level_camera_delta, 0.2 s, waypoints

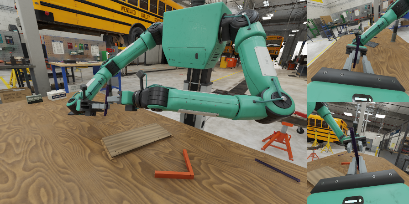R -195 218 543, 85 -21 -48, -53 -36 -77, 8. L -158 185 540, -86 21 46, 51 37 78, 30. Base. Camera 1155, 1 33 94, 100 -4 0

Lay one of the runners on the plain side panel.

R500500500500500500499 L498500500 B500500500
